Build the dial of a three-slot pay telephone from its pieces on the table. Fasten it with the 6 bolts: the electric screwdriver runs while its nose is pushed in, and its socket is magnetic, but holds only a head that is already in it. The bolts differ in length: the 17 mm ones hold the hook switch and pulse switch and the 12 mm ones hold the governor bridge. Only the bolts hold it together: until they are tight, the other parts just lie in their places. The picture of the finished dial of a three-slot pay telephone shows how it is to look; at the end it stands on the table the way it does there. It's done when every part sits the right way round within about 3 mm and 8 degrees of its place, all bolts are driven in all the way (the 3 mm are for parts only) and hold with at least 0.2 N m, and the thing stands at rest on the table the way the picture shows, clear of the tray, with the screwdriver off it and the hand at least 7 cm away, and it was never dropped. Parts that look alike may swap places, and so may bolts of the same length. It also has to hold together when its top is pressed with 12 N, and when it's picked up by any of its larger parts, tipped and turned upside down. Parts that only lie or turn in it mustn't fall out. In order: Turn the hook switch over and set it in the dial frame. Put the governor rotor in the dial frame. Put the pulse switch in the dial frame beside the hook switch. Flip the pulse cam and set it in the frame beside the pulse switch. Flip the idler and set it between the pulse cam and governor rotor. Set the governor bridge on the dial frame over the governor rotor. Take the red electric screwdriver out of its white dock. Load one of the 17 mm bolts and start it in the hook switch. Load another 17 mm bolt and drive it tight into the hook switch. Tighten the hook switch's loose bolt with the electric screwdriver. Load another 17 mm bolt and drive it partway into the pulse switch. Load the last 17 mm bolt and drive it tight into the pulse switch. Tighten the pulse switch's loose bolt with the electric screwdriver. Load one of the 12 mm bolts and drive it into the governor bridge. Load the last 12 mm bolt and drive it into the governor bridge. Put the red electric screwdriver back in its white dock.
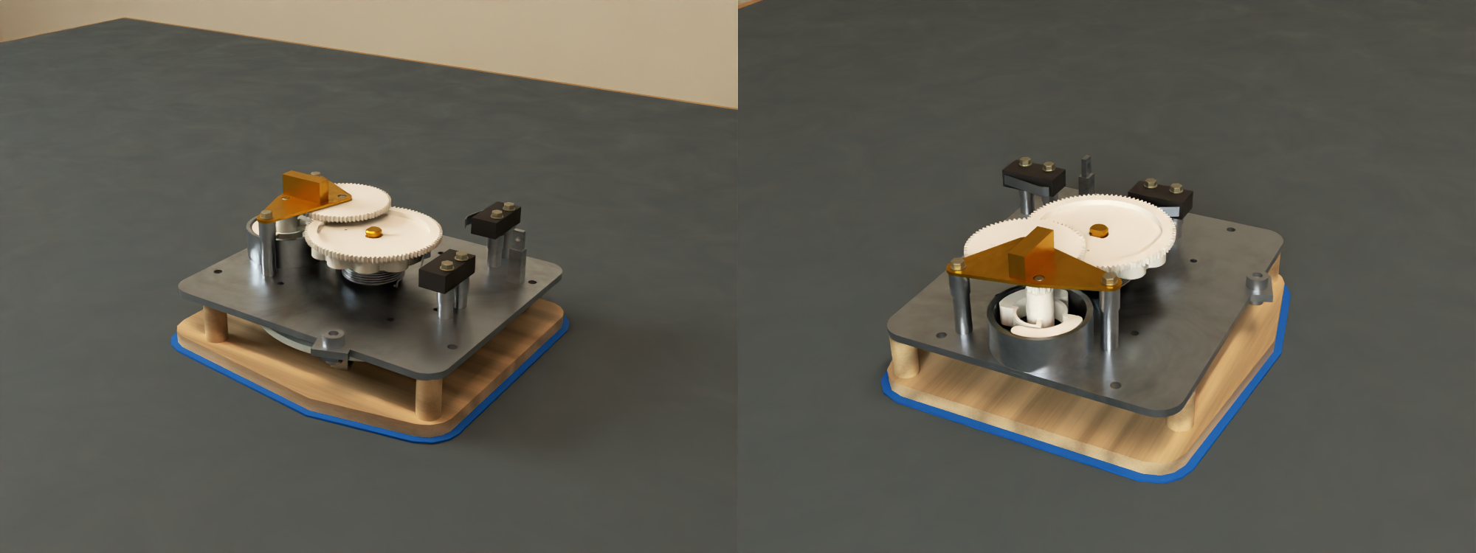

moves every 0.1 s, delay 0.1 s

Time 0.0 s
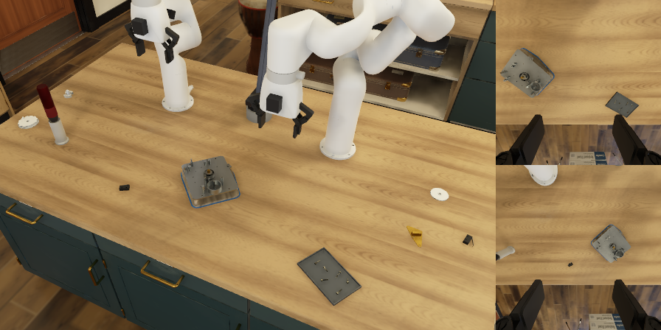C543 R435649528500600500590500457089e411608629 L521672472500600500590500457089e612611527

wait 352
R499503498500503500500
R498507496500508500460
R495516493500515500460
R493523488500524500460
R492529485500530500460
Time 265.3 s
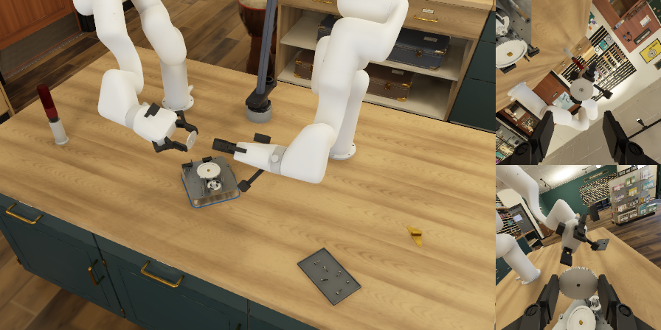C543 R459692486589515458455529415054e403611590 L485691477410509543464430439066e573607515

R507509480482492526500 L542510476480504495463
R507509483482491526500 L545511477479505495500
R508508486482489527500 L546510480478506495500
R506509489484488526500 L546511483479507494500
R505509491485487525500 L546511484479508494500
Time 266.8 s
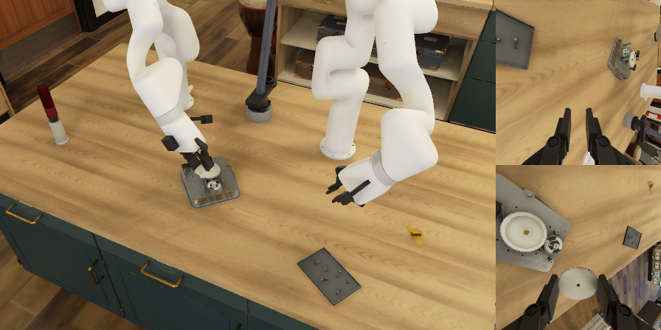C543 R469704473544587480569452446054e421610580 L562709449445579527445442560021e582604523

R500510511498473519500 L550513490483518489500
R499512513499472518500 L549513490485518489500
R498514515500472518500 L548512491486519489500
R500513516501473517500 L549511492488519489500
R499515515503474515500 L548511493489519488500
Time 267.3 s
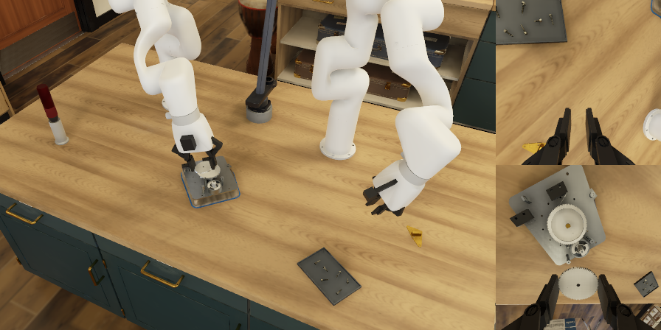C543 R468709480518598492598481493054e424610577 L589715444469594515463474589021e584604524

R498517512504478512500 L549509495489519487500
R499518509503486508500 L549509498490519487500
R502518505501493504500 L546510500492517488500
R501515502 L536514501494514491500
R500510500 L525517502496510493500
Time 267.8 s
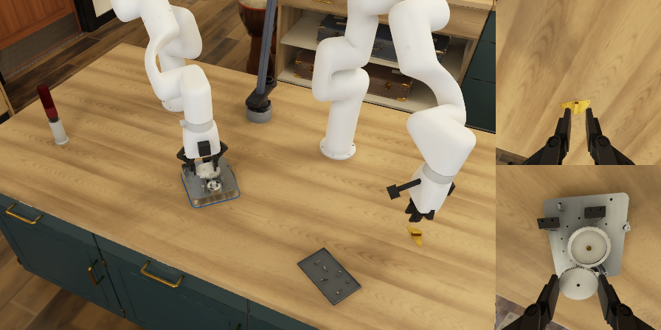C543 R468718485501600500596499526054e425613572 L616721441494600503494496600021e586604523

L512516501498505496500
R501501501 L502511500
R500500500 L500506500499500499500
hold
L499500499
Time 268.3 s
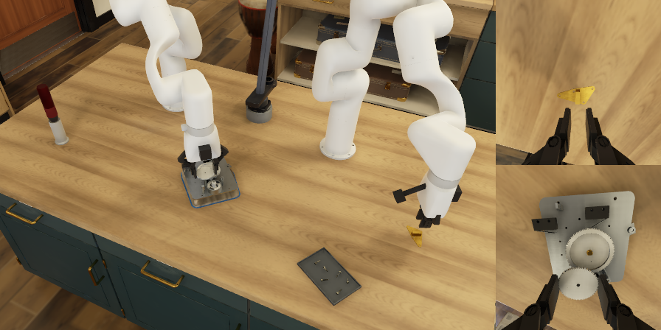C543 R468721485501600500596500526054e425614571 L623727442500600500503500600021e587605520

L499500500
hold
L500500500
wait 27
R500501500
R500502500
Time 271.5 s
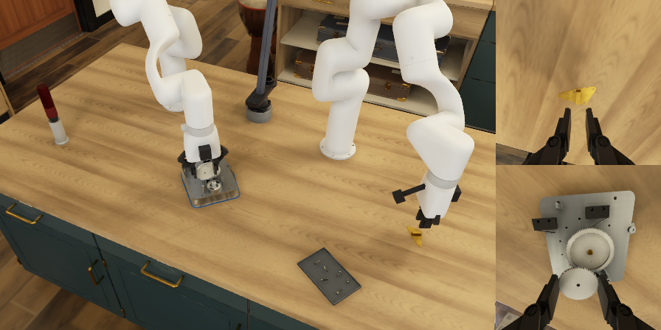C543 R468721485501600500596499526054e425614571 L622727442500600499503501600021e587605520

R500504500
R500505500501500501500
R500505501
R500503500
hold
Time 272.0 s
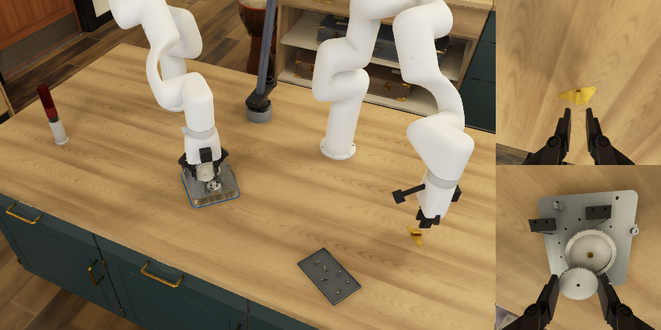C543 R468723485500600501596500526054e425615570 L622727442500600499503501600021e587605520

R500501500
hold
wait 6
R500501500
R499502500
R499502500
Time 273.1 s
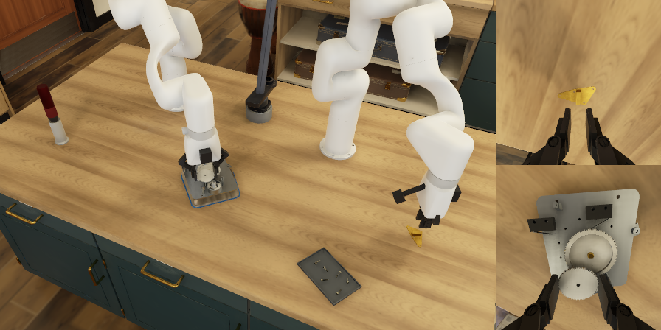C543 R468724485500600501596500526054e425615569 L622727442500600499503501600021e587605520

R500502500
R500502500
R500503500
R500503500
R500503500
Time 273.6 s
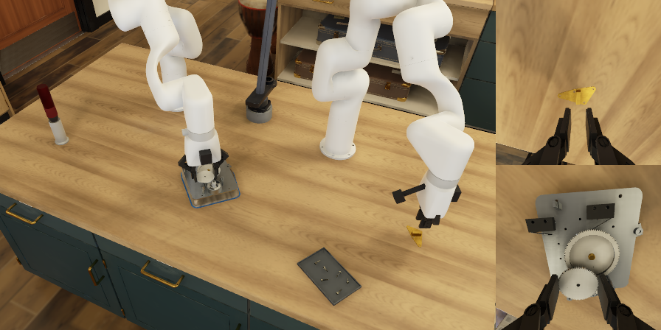C543 R468725485500600501596500526054e424615569 L622727442500600499503501600021e587605520

R500502500
R501502500
R501502500
R501502500
R501502500
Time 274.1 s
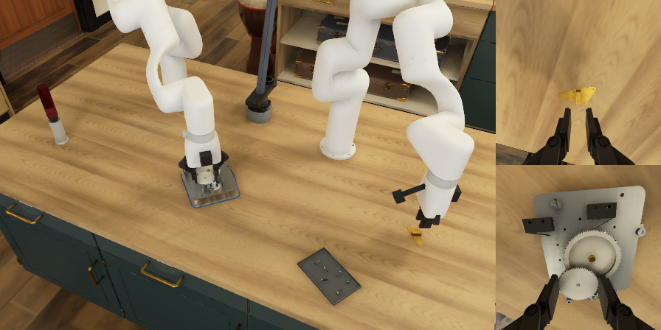C543 R468726485500600501596500526054e424616568 L622727442500600499503501600021e587605520

hold
R500500500
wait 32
R500500500500500500515
R500500500500500500509
hold
hold
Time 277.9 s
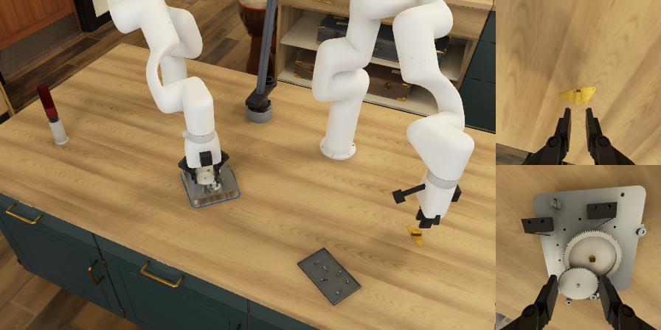C543 R468726485500600501596500526061e424616568 L622727442500600499503501600021e587605520

hold
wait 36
R500499500
R500497500
R500493500
R500488499
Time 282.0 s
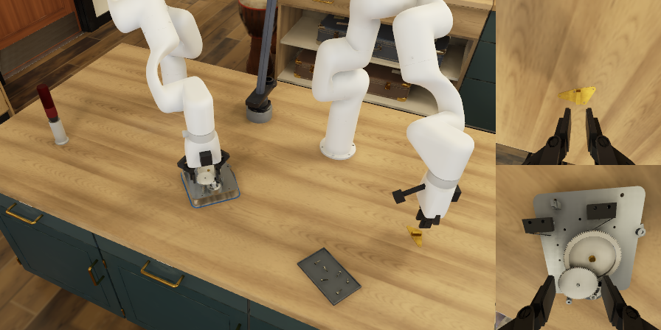C543 R468726485500600501596500526063e424616568 L622727442500600499503501600021e587605520

R501485495
R503483489
R505483484
R507482480
R507485481
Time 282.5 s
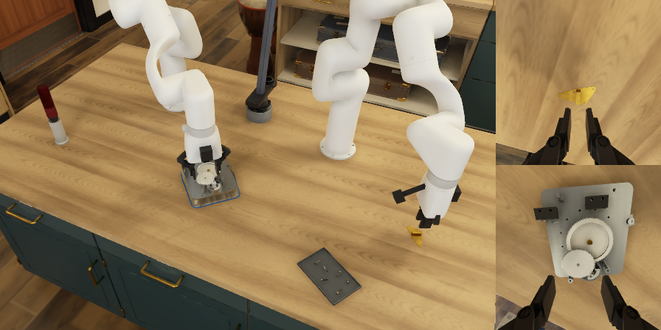C543 R469718481500600500596500526063e425615568 L622727442500600499503501600021e587605520

R505490486
R503495492
R501498497
hold
R500500500
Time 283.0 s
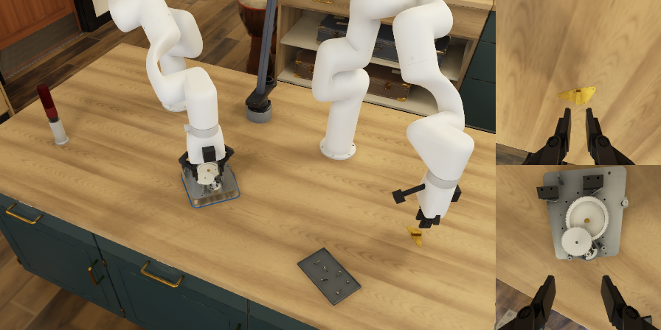C543 R472713475500600501596500526063e426618565 L622727442500600499503501600021e587605520

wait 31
R497498500500502500500
R492496501500505500497
R480494503500511500500
R468492507500518500500
R459490509500524500500
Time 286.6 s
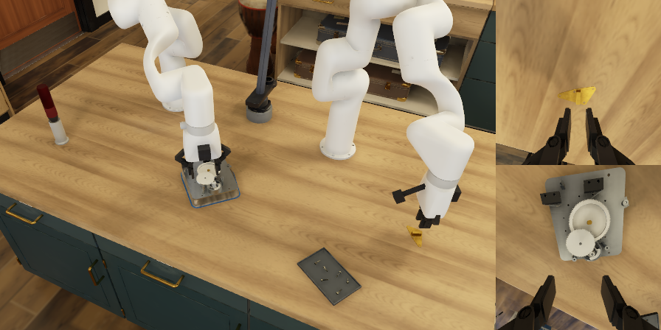C543 R468711476500600501598500518062e425616567 L622727442500600499503501600021e587605520

R454489511500527500500
R451490513500529500500
R451490514500530500500
R453491516500530500500
R451490518500531500500
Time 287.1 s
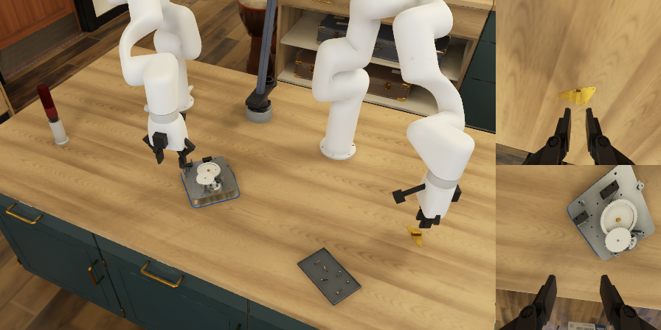C543 R443706482500600500594500467060e424609581 L622727442500600499503501600021e587605520

R452490519501531500500
R454490518501531500500
R455491518501531500500
R454490518500533500500
R457490520500532500500
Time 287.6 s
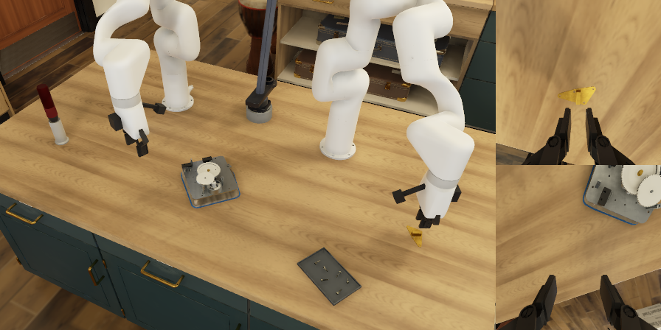C543 R417700492500600500559500419060e427605592 L622727442500600499503501600021e587605520

R456489522500533501500
R456488524500534501500
R459488524500534500500
R463490525501533499500
R463490527501534500500
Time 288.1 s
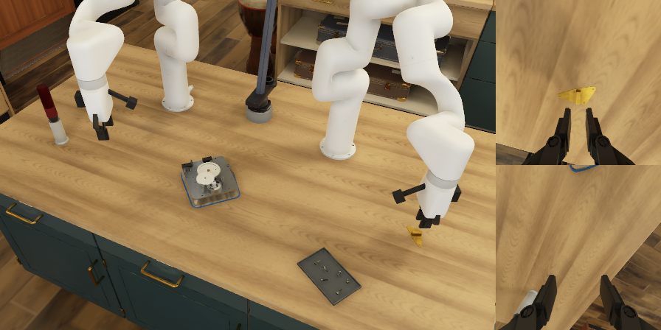C543 R394694504500600500499500400060e429603600 L622727442500600499503501600021e587605520

R465489526500533500500
R465488524500533500500
R463488524500533500500
R464488524500532500500
R462488525500533501500
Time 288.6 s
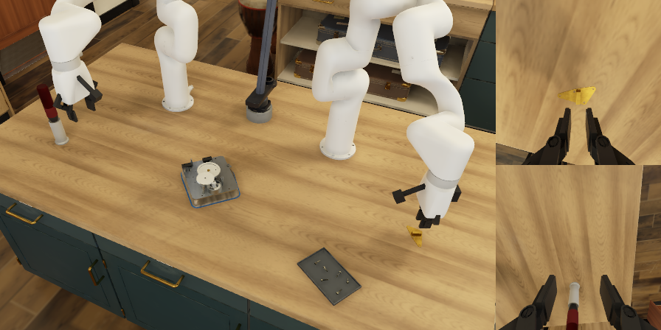C543 R374688518500600500439500421060e431603605 L622727442500600499503501600021e587605520

R463490525501533500500
R463490524501533500500
R461490526500534500500
R463490526500533500500
R464490528500534500500
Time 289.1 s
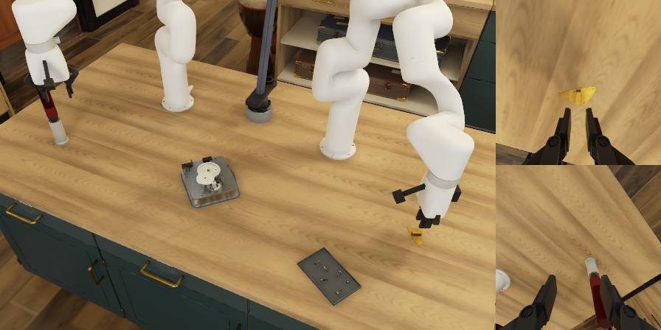C543 R353682532500600500404500473060e429603605 L622727442500600499503501600021e587605520

R466488528500532500500
R466488530500532500500
R472493528500528500500
R480501521501520500500
R488506512501512500500
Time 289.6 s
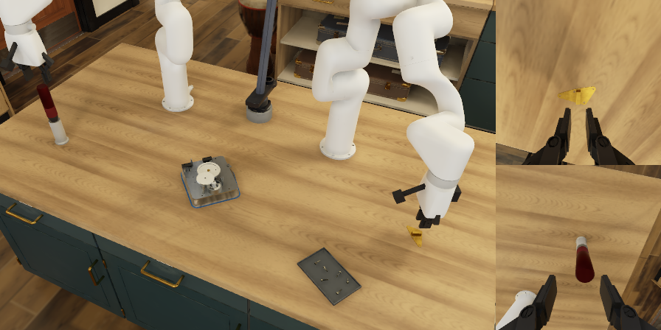C543 R335677548500600500406500533060e424603605 L622727442500600499503501600021e587605520

R496509505500505500500
R500507500
hold
hold
R500500500
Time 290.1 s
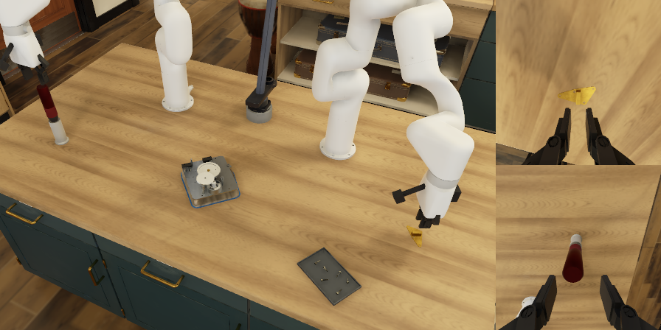C543 R332680551500600500410500543060e423603605 L622727442500600499503501600021e587605520

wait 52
L500501500
L500504500
L499508500500501500500
L499513500500502500500
L499516499500503499500
L499517500
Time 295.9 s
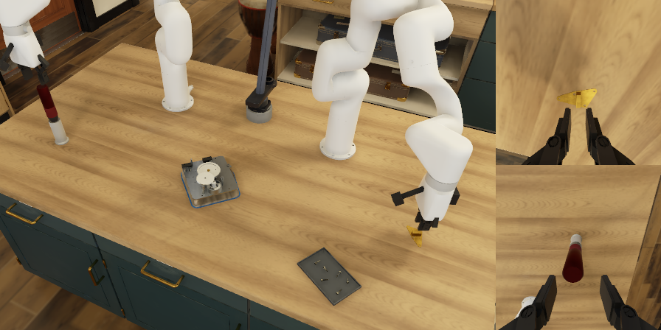C543 R332680551500600500410500543060e423603605 L622731442500600499504501600021e588606517

L499515499500502500500
L500512500
L500508500
L500505500
hold
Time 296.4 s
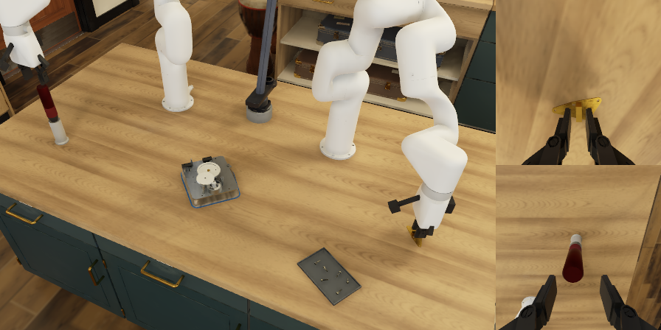C543 R332680551500600500410500543060e423603605 L622738442501600500507500600021e589608512

hold
L500500500
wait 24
L500500500500500500479
hold
hold
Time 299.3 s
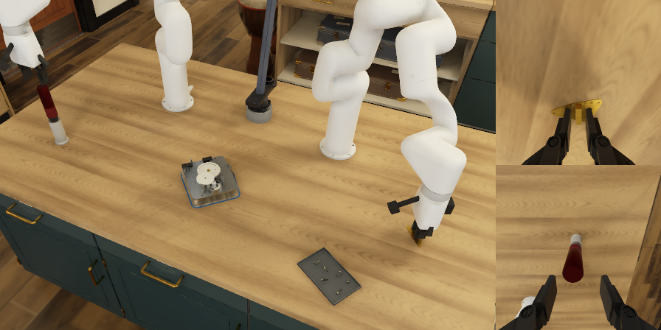C543 R332680551500600500410500543060e423603605 L622739442501600500507500600020e589608511

hold
hold
hold
hold
hold
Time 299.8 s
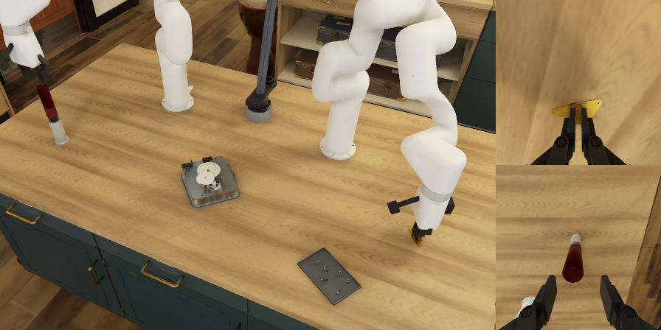C543 R332680551500600500410500543060e423603605 L622739442501600500507500600007e589608511

L500499500
L500496500
L500492500
L499485500
L497480500500499500500
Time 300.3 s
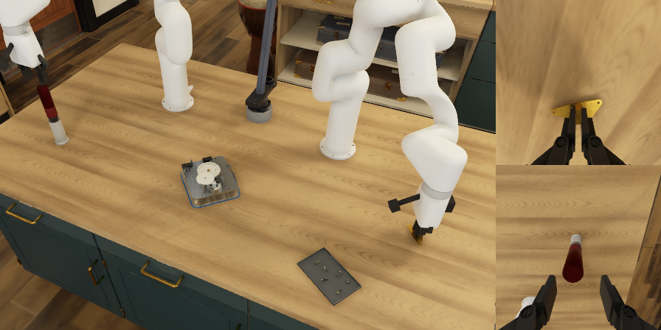C543 R332680551500600500410500543060e423603605 L622736442501600500507500600007e589608513

L487479498500495500500
L475484497500491500500
L463488496500488500500
L456492498500484500500
L452496500500483500500
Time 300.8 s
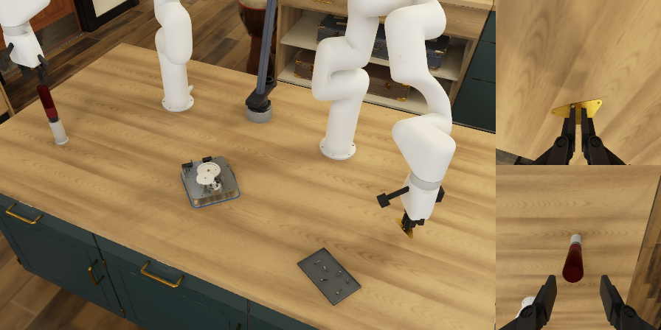C543 R332680551500600500410500543060e423603605 L609727441501600499491501600007e585605521

L451496501500483500500
L450494503500482501500
L450494504500481501500
L451494506500481500500
L451493508501481500500
